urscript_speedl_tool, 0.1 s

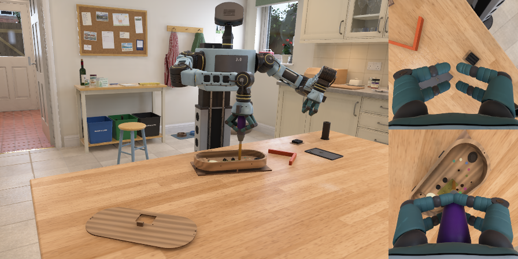R 201 321 1210, -1 100 -2, 86 0 -51, 0, tips 19 -5 106, 19 6 105, -19 14 107, -19 -13 108. L 571 295 1496, -34 94 7, 19 0 98, 8, tips 19 12 109, 19 -12 109, -19 -12 109, -19 12 109. Base. Camera 1228, 1 25 97, 100 -2 0

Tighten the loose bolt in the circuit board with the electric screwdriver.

speedl(in_tool([0.000, 0.000, 0.000, 0.00, 0.00, 0.00]), a=5) # right
rq_move(255) # right
set_thumb([0.000, 0.000, 0.000]) # right
set_index([0.000, 0.000, 0.000]) # right
set_middle([0.000, 0.000, 0.000]) # right
set_ring([0.000, 0.000, 0.000]) # right
speedl(in_tool([0.000, 0.000, 0.000, 0.00, 0.00, 0.00]), a=5) # left
rq_move(237) # left
set_thumb([0.000, 0.000, 0.000]) # left
set_index([0.000, 0.000, 0.000]) # left
set_middle([0.000, 0.000, 0.000]) # left
set_ring([0.000, 0.000, 0.000]) # left
set_base([0.000, 0.000, 0.00])
